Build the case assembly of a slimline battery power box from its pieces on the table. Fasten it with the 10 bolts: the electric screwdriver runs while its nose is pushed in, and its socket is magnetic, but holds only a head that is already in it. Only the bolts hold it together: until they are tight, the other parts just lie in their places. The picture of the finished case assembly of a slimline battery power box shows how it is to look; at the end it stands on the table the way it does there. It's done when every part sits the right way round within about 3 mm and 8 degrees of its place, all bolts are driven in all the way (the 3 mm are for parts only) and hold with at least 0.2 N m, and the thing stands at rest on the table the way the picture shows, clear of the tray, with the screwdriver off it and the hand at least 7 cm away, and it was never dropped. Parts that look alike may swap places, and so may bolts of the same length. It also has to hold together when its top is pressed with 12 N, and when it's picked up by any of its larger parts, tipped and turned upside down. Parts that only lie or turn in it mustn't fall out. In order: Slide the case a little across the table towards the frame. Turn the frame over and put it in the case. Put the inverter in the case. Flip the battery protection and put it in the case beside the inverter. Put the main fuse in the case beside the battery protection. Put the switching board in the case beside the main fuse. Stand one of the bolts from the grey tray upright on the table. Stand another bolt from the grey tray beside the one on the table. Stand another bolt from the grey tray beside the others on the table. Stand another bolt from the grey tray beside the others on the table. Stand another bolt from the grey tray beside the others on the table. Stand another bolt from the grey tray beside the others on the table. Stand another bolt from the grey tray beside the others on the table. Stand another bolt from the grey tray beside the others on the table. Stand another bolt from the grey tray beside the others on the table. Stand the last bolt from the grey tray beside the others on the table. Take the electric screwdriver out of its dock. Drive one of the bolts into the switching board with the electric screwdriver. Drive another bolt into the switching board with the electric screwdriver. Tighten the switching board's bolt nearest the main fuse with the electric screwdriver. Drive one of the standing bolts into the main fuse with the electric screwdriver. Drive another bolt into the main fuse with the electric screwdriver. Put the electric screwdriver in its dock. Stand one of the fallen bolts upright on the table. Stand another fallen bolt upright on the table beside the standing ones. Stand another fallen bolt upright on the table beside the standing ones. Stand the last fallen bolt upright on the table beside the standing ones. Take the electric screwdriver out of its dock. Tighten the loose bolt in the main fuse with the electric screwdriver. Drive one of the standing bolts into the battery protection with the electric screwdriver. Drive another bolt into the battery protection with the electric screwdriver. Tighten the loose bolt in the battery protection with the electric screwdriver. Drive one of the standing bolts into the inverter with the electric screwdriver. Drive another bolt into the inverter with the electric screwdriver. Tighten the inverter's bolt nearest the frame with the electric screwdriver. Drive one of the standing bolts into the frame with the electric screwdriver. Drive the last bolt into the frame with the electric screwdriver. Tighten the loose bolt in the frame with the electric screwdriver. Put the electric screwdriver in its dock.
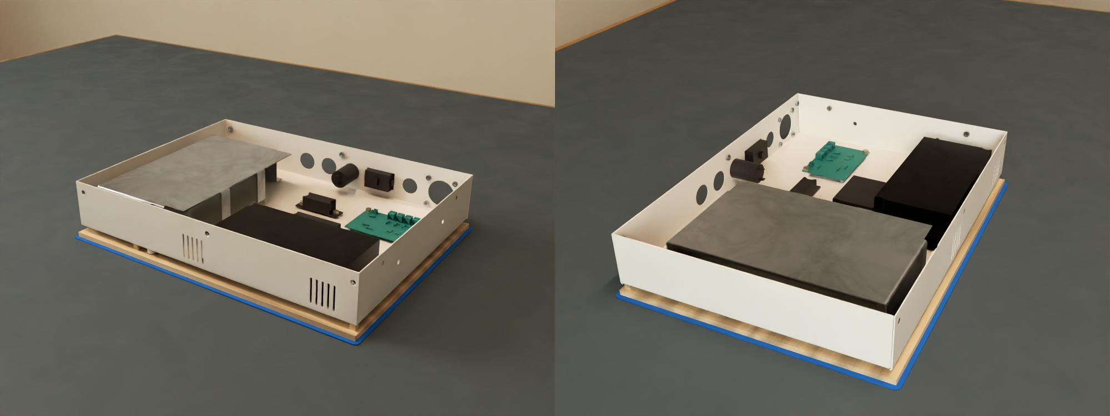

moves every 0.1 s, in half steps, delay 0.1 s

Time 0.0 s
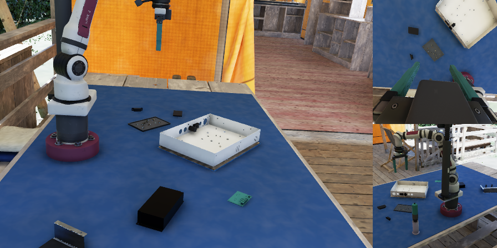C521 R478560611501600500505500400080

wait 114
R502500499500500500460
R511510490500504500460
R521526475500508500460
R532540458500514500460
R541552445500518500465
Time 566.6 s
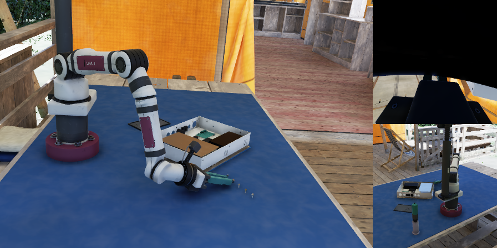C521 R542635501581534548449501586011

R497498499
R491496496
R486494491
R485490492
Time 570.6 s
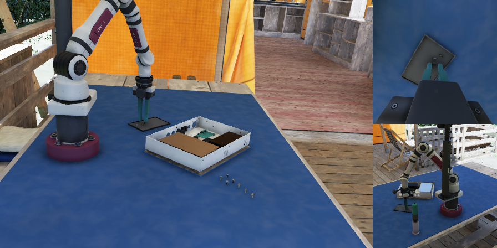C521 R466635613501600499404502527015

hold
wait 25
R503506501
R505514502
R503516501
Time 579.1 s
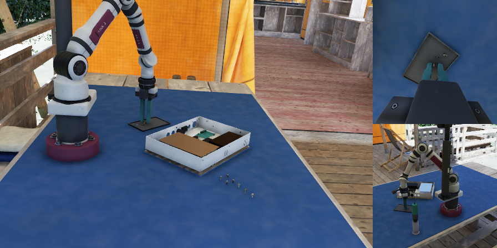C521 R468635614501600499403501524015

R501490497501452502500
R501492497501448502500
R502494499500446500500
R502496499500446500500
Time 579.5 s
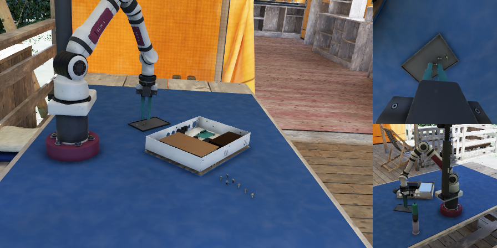C521 R468633613500600500400500491012

R499496498500446500500
R499496498500446500503
R499496498501446502500
R501496497501446502500
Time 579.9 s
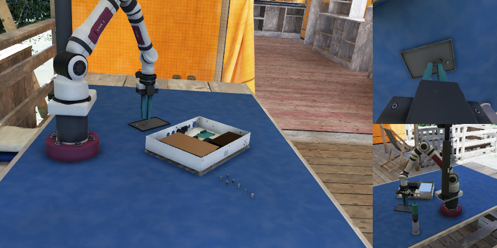C521 R468632612500600500413500451012

R501498497502444499497
R499500498502444499500
R499498498500446500500
R500498496501446502500
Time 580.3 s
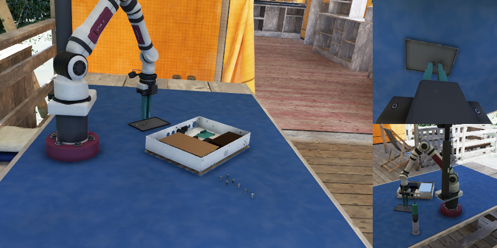C521 R468631611500600501440501420012

R501498497501446502500
R499500498502446499500
R499500498502446499500
R499500498500446500500
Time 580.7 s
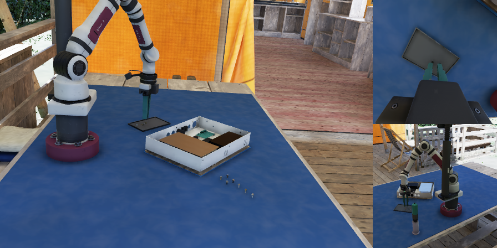C521 R468631610498600501478501403012

R499498498501446502500
R501498497503446501500
R501500497502444499500
R499500498502444499500
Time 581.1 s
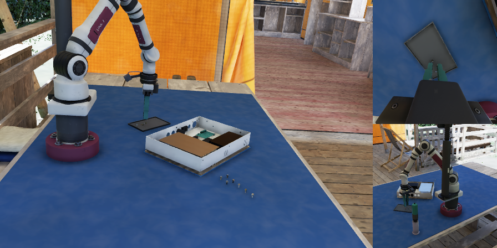C521 R469631610497600502519502402012

R498500496502446499500
R498500496503446501500
R499500498503446501500
R499500498502446499500
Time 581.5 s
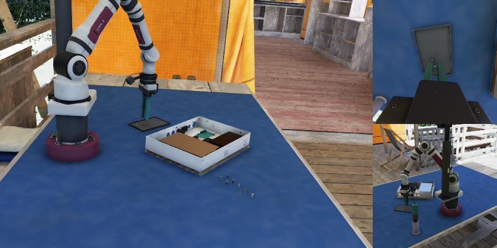C521 R469631609496600502558504419012

R499500498502446499500
R499500498502446499500
R501500497502444499500
R501500497503444501500
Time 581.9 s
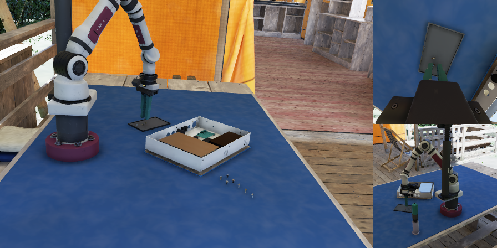C521 R469631609495600502586505449012

R499500498503446501500
R499500498502446499500
R501500497502446499500
R501500497503446501500
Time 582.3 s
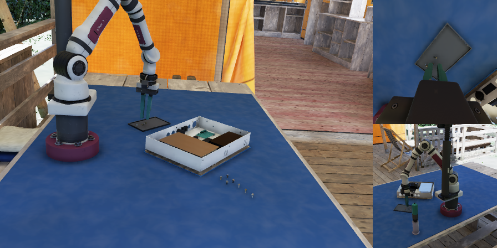C521 R469631609494600501599506489012

R499502498503446501500
R499502498504446498500
R501502497504446498500
R501502497504446500500
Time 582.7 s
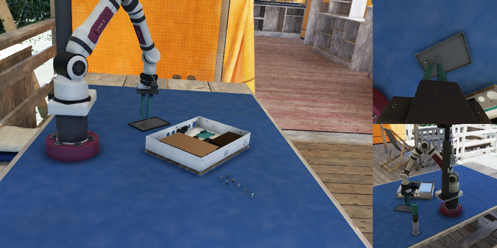C521 R469631608494600501595506530012

R501502497503446501500
R499502498502446499500
R499504498504446498500
R498504496504446500500
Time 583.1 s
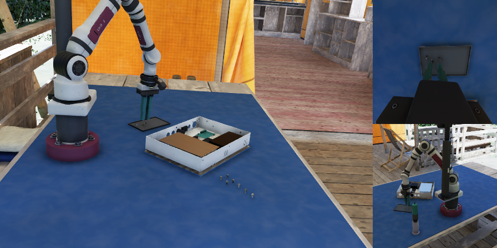C521 R469632608493600500575505566012

R499504498504446500500
R499506498504450500500
R499508498502456499500
R499512498502470499500
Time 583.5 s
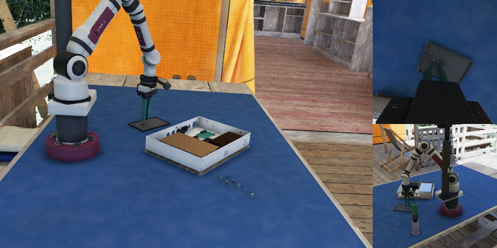C521 R469633608492600501542502591012

R500518500502486499500
R502514499500496500500
hold
hold
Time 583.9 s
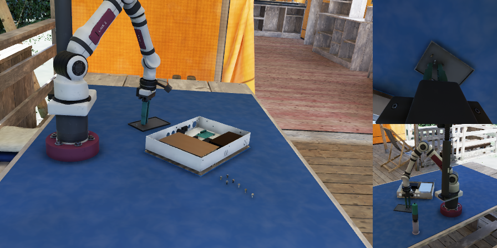C521 R469636608493600500528502596012

hold
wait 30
R498508501500502500500
R498516501500504500497
R498512501
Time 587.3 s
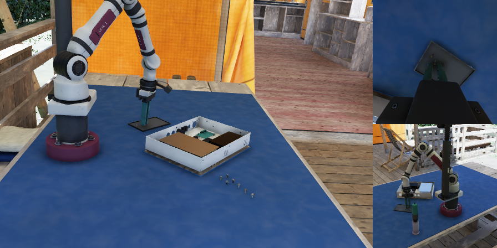C521 R468637608492600500530502595012

hold
R499502498500500500497
hold
hold
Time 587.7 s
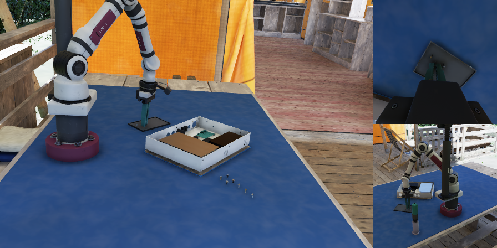C521 R468638608493600501530502595006

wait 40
R500496500
R500488500
R504474498503506501500
R512456496503514501500
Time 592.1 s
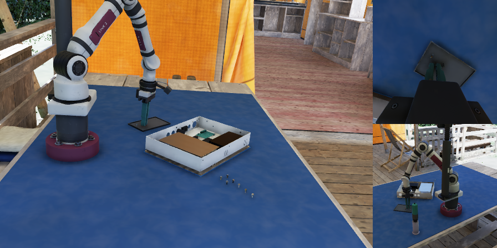C521 R468637608493600500530502595006

R522448495504526503500
R533450494506542503500
R538458491507552505500
R541468488507554505500
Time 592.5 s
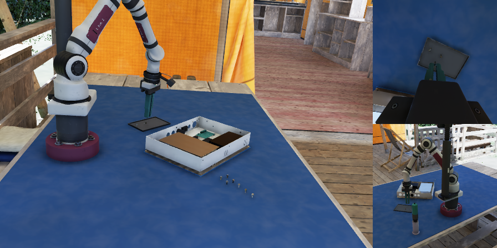C521 R474625606492599507554498584006

R543474487508556507500
R542478485508556507500
R541480483508554507500
R542482480508554507500
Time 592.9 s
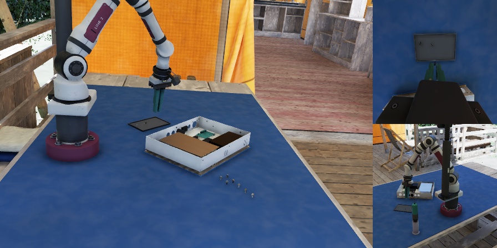C521 R482620603491598516581497559006

R542484480509554509500
R540484481510554511500
R542486480508554511500
R543490478508554511500
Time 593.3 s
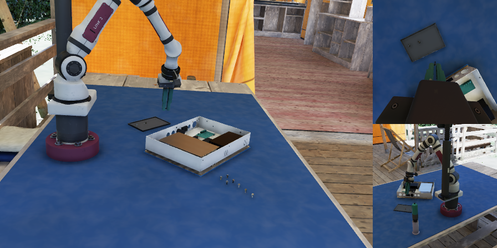C521 R491616599493596527598501521006

R541492474510554511500
R541490474510552511500
R541490474511552512500
R540494472512552514500
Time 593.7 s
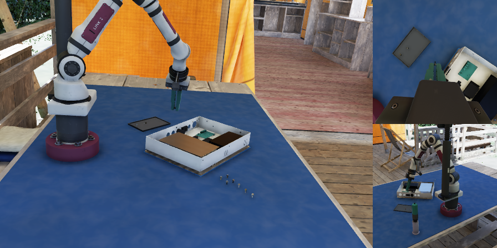C521 R500614593497593536598510480006

R538496469512552514500
R537494467512552514500
R537494467513552516500
R538496464513552516500
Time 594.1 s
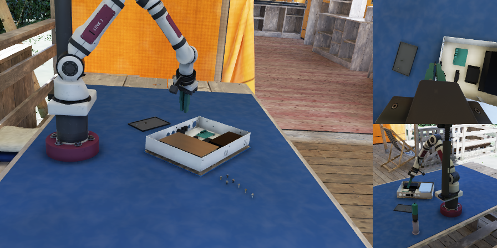C521 R508613587503589545580524446006

R538498464515552517500
R537498463515550517500
R537498463515550517500
R534500462516550518500
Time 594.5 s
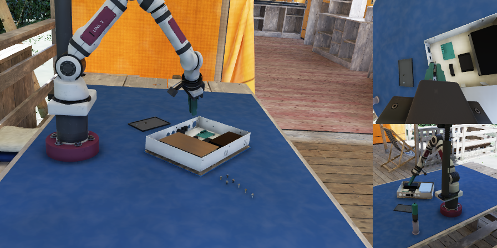C521 R516612579511585552550541423006

R535500459518550518500
R534500457518548518500
R531500457519548519500
R531500455521548518500
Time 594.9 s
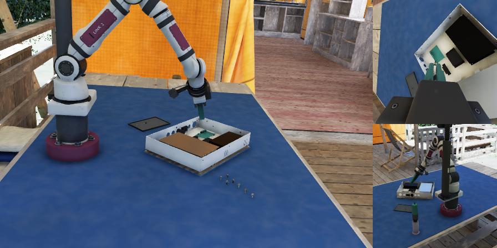C521 R523612570520579558512556418006

R530502453521548518500
R527502452522548520500
R526502450524546519500
R526502450524546519500
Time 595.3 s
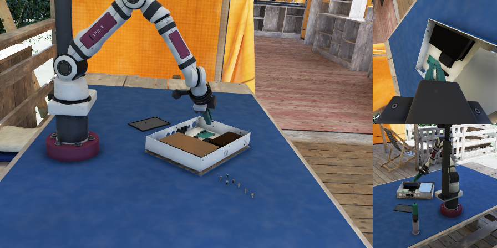C521 R529612560530573561474568431006

R525502449526546520500
R524504447526544520500
R523504445528544519500
R522504443528544519500
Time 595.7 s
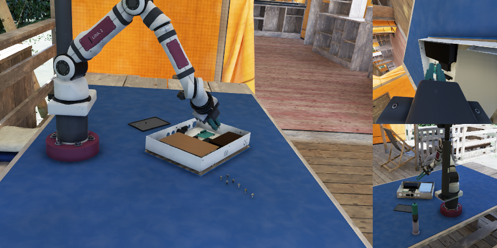C521 R535613548541566563441572464006

R521504441530542518500
R523504441530542518500
R522506439533542519500
R518510439533540519500
